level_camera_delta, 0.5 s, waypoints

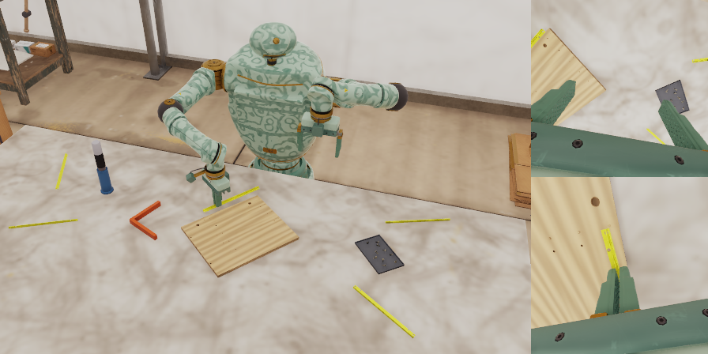R -165 1176 1368, 0 100 0, -56 0 83, 3. L 171 955 1368, 1 100 -1, 95 -1 -30, 110. Base. Camera 1240, 0 61 79, 100 0 0

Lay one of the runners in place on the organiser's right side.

R497524499500503500501 L500500500
